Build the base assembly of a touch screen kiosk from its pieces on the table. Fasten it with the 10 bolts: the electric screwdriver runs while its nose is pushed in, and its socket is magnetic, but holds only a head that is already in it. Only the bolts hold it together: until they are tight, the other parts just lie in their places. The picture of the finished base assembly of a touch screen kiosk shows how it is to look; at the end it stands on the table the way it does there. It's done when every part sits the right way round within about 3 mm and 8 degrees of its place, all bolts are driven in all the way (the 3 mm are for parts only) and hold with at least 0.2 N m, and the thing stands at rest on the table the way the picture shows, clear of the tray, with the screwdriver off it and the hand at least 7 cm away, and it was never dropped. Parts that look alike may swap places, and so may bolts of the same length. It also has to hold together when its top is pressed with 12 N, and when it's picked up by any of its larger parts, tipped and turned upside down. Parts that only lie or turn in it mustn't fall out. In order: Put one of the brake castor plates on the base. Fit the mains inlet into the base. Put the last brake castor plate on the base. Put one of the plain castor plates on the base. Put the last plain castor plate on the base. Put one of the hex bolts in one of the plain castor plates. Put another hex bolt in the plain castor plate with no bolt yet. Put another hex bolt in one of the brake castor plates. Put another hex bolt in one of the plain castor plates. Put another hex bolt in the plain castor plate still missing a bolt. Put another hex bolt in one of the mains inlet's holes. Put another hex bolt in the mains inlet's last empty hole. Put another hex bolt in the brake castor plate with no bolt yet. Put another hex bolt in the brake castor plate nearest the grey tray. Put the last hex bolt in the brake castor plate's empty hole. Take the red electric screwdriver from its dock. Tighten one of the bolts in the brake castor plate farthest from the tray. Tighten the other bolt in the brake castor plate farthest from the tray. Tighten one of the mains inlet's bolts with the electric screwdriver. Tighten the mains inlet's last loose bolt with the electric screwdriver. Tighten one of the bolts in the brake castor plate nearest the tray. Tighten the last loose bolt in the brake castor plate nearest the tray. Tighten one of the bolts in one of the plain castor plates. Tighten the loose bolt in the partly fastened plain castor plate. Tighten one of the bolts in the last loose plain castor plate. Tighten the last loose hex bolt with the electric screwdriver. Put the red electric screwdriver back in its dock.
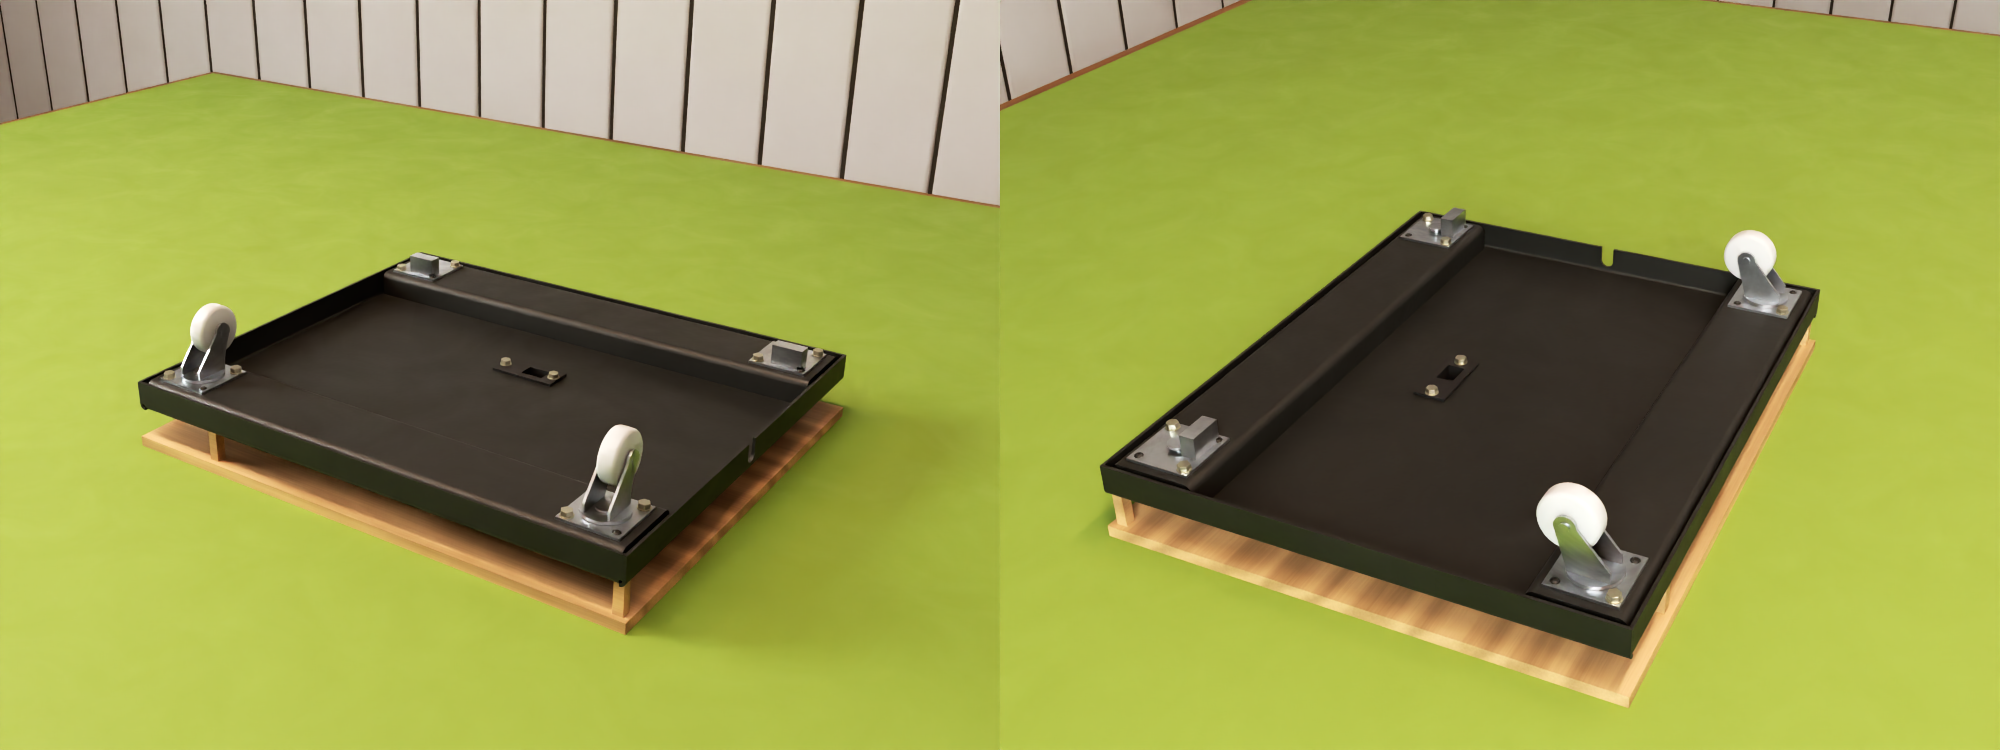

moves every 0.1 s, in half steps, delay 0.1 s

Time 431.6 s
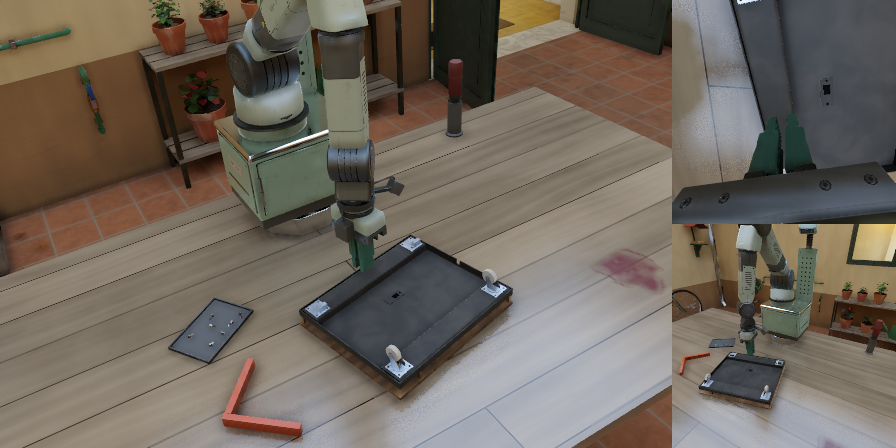C536 R492700486499600497569498428010e490562508

R399494454480498520500
R394496460481498521500
R396500464481498521500
R398502474481498521500
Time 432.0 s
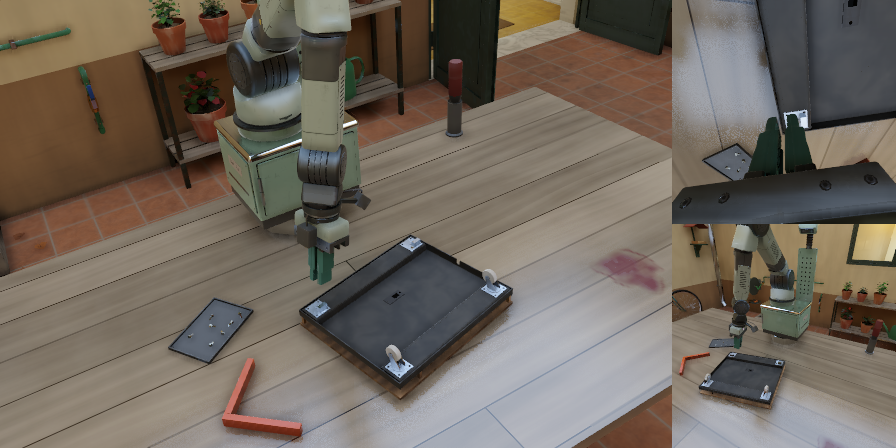C536 R471698477485597483571498429010e486562505

R397504483481498521500
R395508489482498519500e465524460
R392510492481498518500
R403516498482498516500
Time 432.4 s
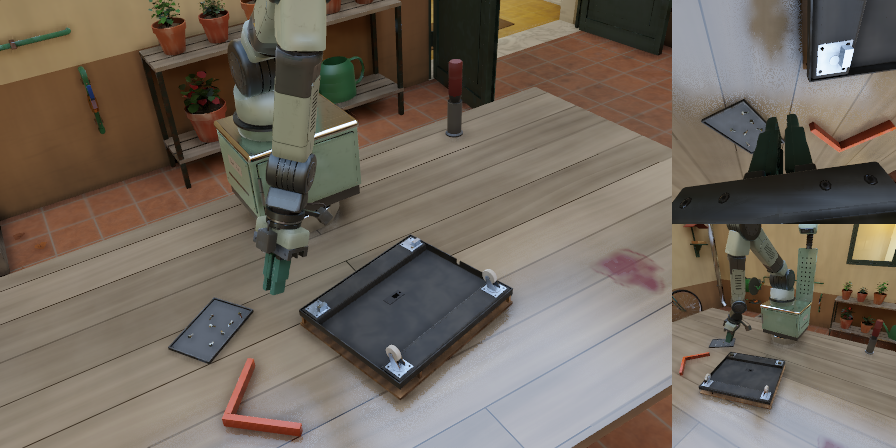C536 R448700474472591470572499431010e478567497

R410522501484498518500
R438522502489500514500
R464520504494500508500
R486512502
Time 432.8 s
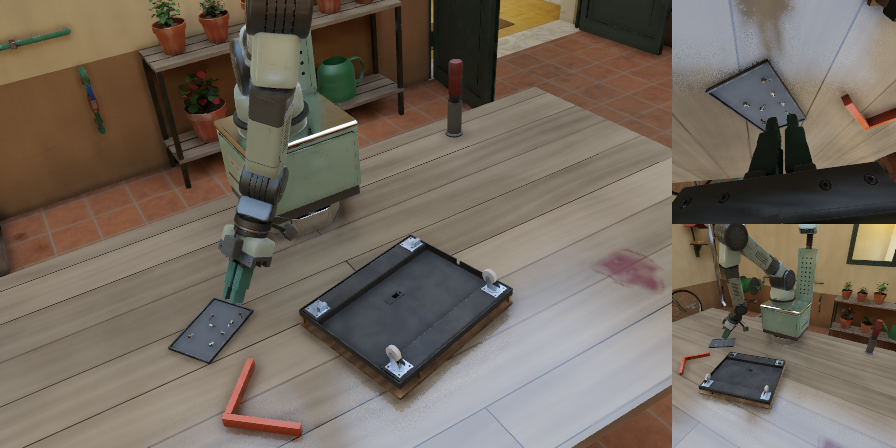C536 R432704474463585461573500431010e472576488

hold
hold
R500500500
hold
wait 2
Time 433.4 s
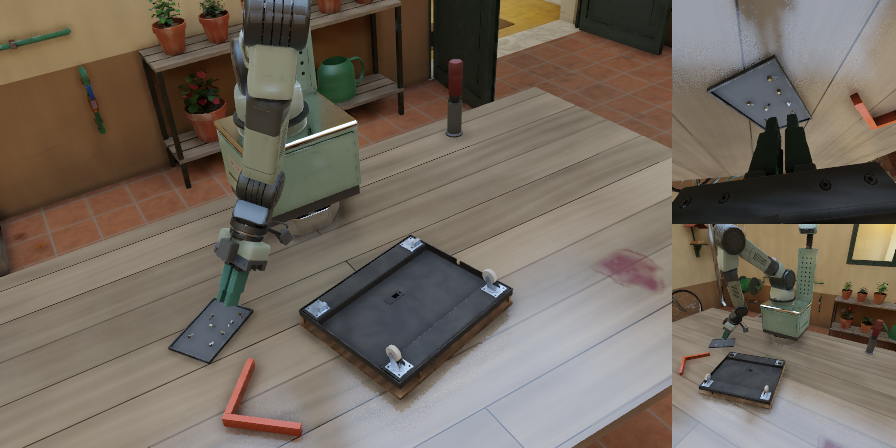C536 R431705474463584460573500431010e472577488

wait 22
R500506500495500503500
R498514499490500510500
R497524498483500515500
R495530496480500520500
R496534499477500523500
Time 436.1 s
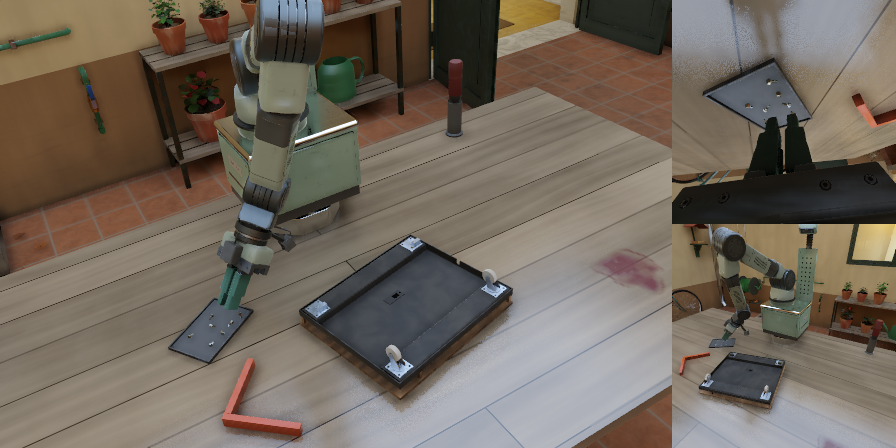C536 R431709474457577453573499431010e480589484

R497534498478500521500
R497528498483498515500
R498520499
R500512500
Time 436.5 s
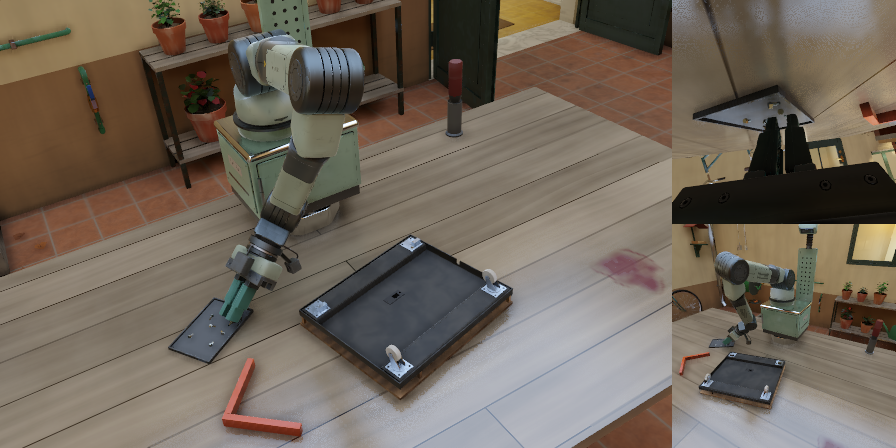C536 R430715473448564444573500432010e488605482

hold
hold
R500500500500500500500
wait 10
R500502500500502500500
hold
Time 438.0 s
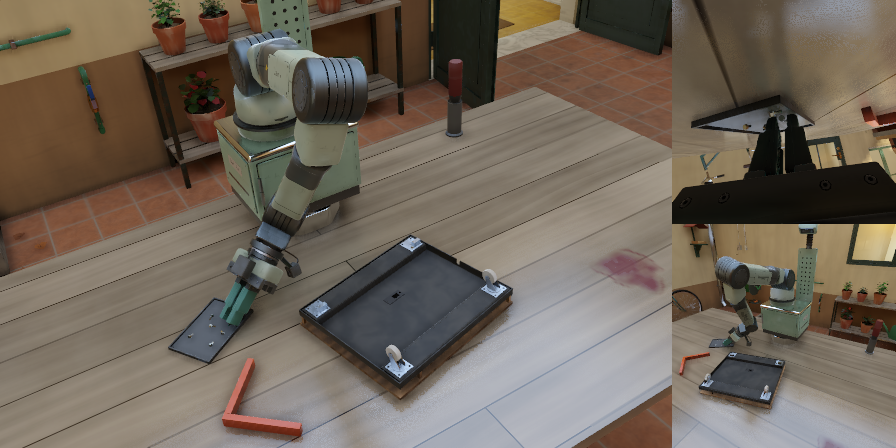C536 R430716473448564444573500432010e489606481

hold
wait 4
R500500500500500500490
hold
hold
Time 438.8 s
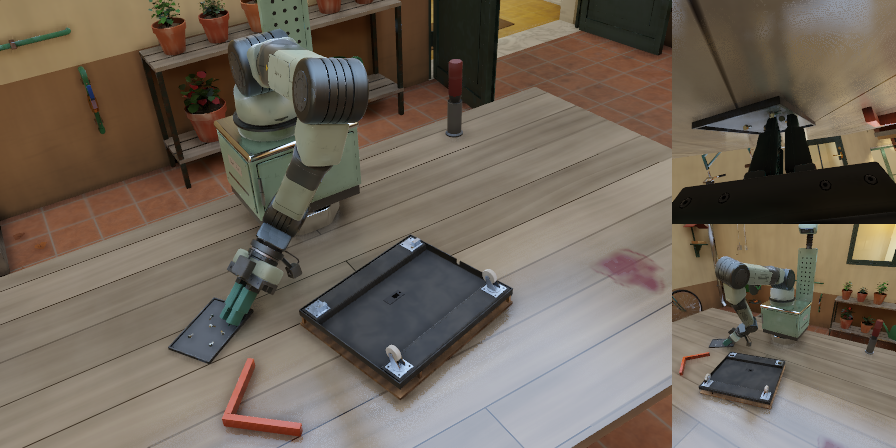C536 R430716473447564444573500431010e489606482

hold
hold
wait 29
R500496500
R501484498501500498500
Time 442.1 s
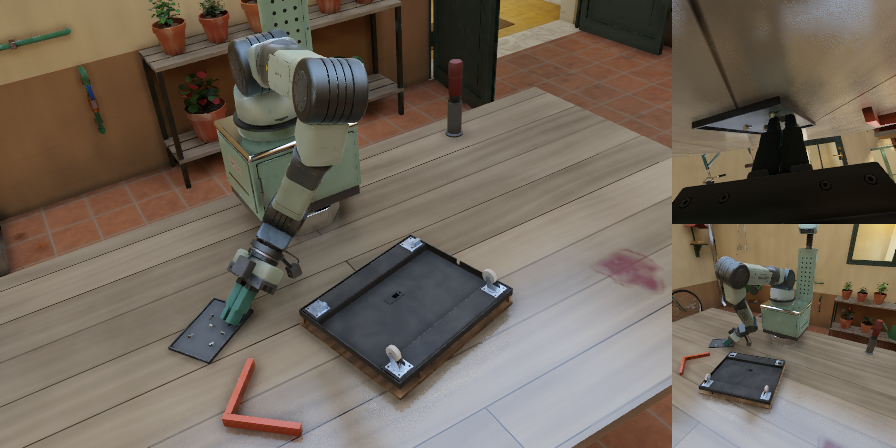C536 R430716473447564444573500431006e489606482

R510470487508500493500
R526460467518500481500
R545460449528502471500
R562464437536502464500
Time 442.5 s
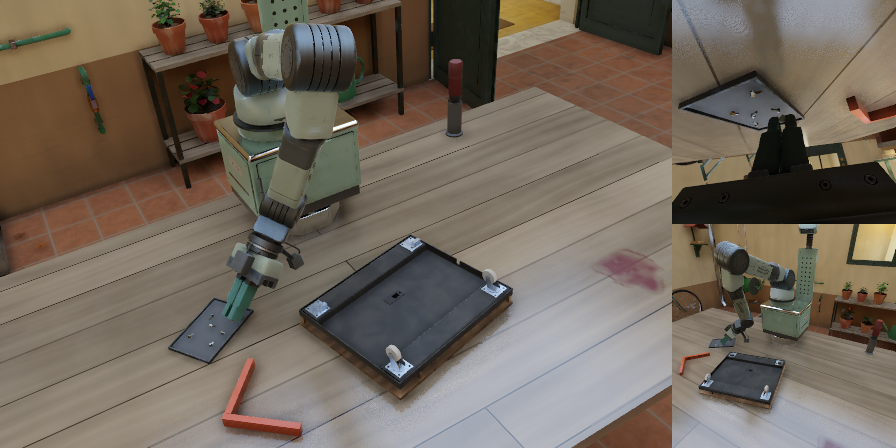C536 R435709467455576452572499431006e483586486

R579470432538502461500
R587478431538502461500
R591482432538502461500
R593482430535502461500
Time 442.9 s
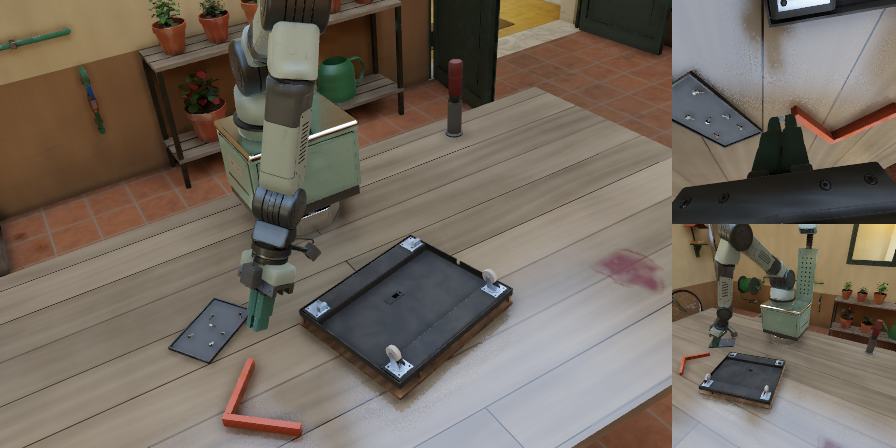C536 R452704453478595476571498429006e479572493

R595482430534502463500
R595490437534502466500e493534474
R597494441533502467500
R597498447532502469500
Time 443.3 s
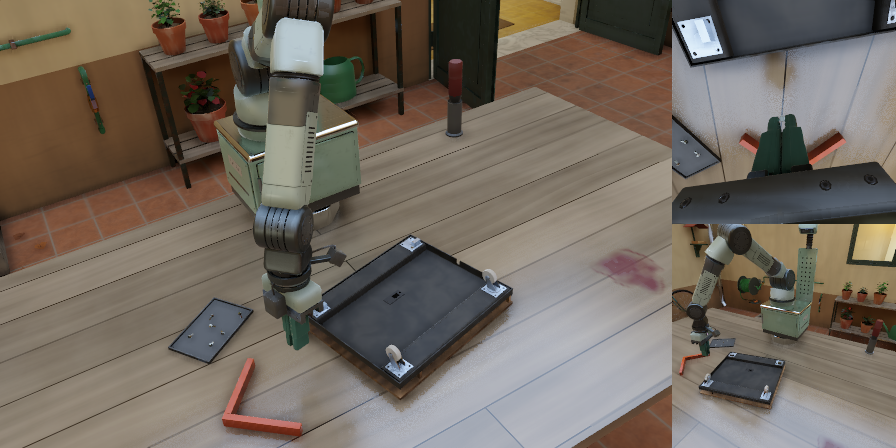C536 R472700438503600500569498428006e479578489

R602502450532502469500
R606502449531502471500
R603504453527502473500
R600512459525502474500
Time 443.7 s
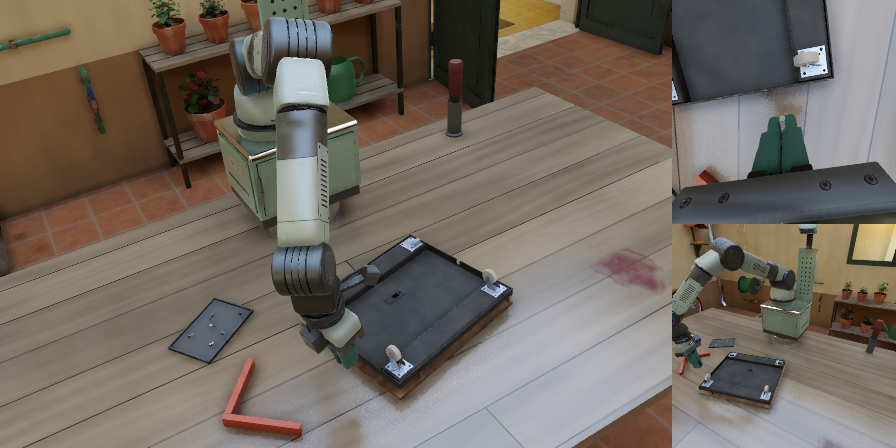C536 R494700428523595521568500427006e477595480

R578522472520502480500
R547528491511502489500
R522526504
hold
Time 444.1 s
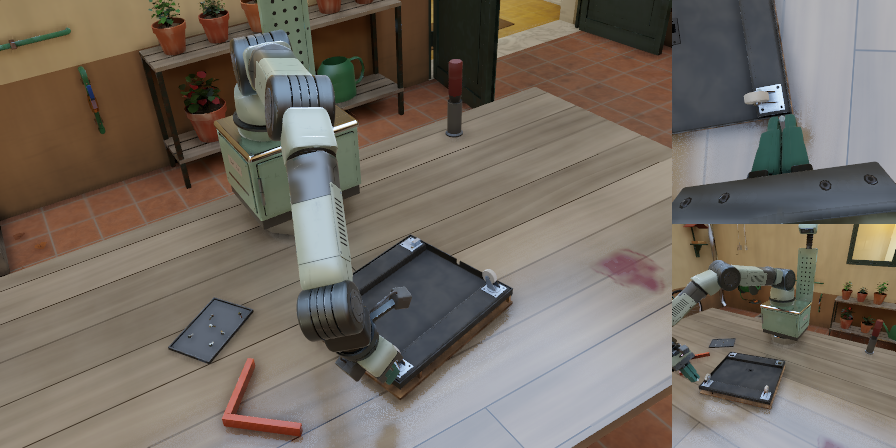C536 R505705425532590530568500426006e477610476

R502506501
hold
hold
hold
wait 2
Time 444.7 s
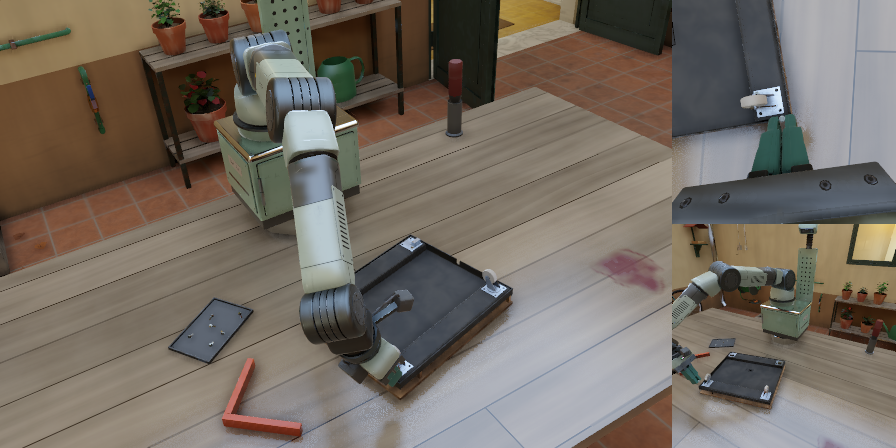C536 R505705425532590530567500426006e477610476

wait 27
R502502504
R505506507
R507508508
R505508509
R504506508
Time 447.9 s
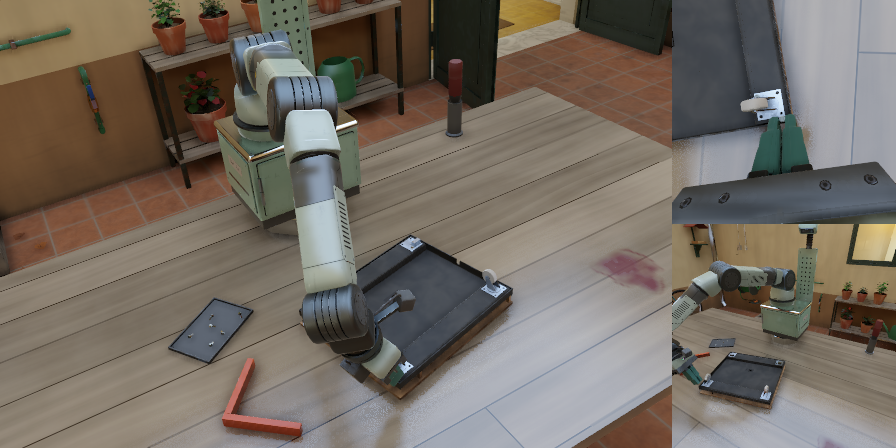C536 R506707426532590530567500426006e478610477

R503504505
R503504502
R502504501
R500504500
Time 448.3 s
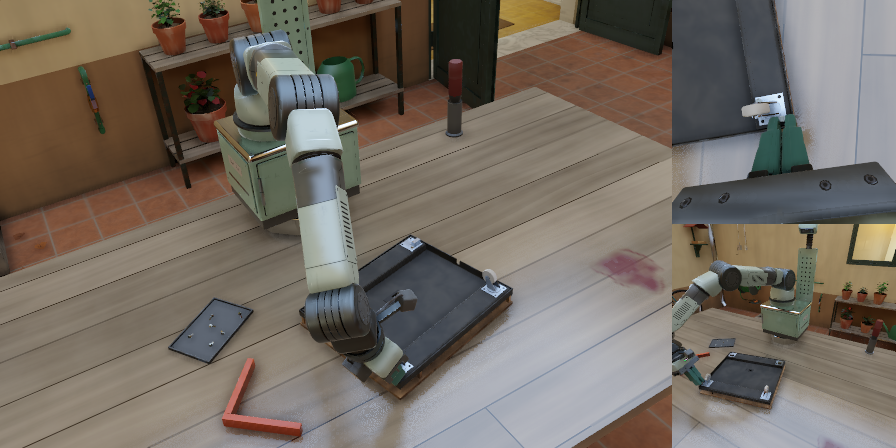C536 R507708427532590530567500426006e478610477

R500504500
R500504500
R500504500
hold
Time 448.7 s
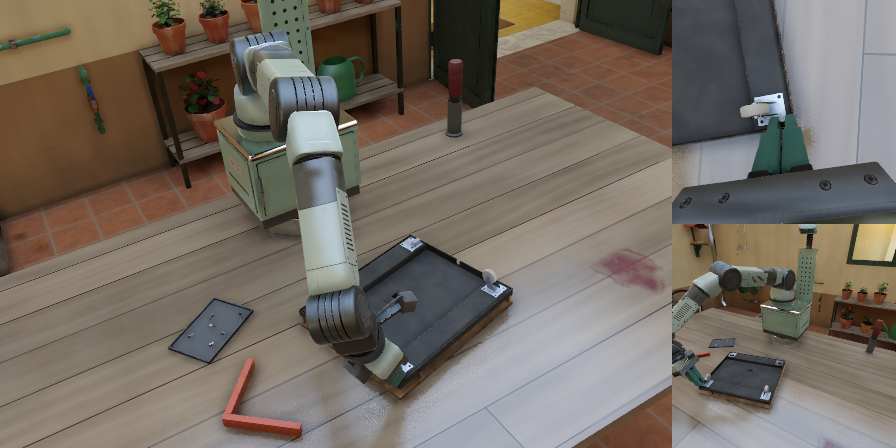C536 R507708427532590530567500426006e478611477

hold
hold
hold
Re485500496
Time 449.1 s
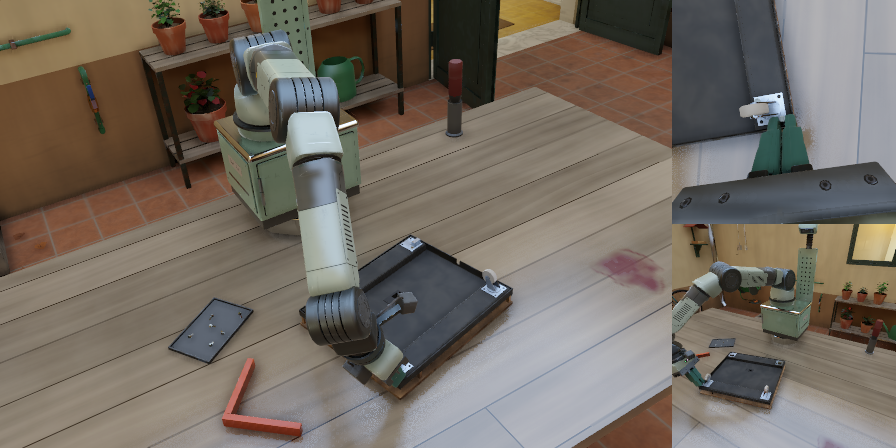C536 R507709427532590530567500426006e478611477

hold
hold
hold
R500502500500500500515
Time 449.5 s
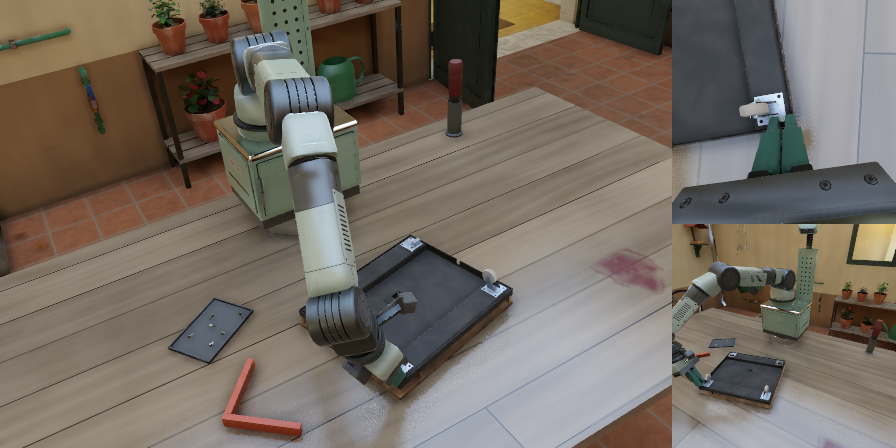C536 R507709427532590530567500426006e476610476

R500502500500500500504
hold
hold
hold
